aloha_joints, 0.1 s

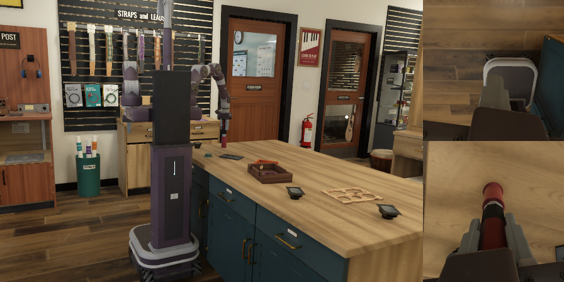R joints 63 43 28 79 0 30 0, 261 -575 152, 0 0 -100, -89 -46 0, 31. L joints -10 40 38 79 0 24 0, 460 119 122, 0 0 -100, -18 -98 0, 0. Torso joints 794. Base. Camera -2029 657 554, 88 -43 -19, -43 -90 3
[-0.172, 0.694, 0.656, 1.375, 0.002, 0.416, -0.006, 0.00, 1.093, 0.744, 0.489, 1.386, 0.000, 0.520, -0.001, 0.33, 0.794, 0.000, 0.000, 0.000]

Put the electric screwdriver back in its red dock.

[-0.172, 0.694, 0.657, 1.376, 0.003, 0.416, -0.007, 0.00, 1.094, 0.742, 0.493, 1.390, 0.004, 0.507, -0.005, 0.58, 0.794, 0.000, 0.000, 0.000]
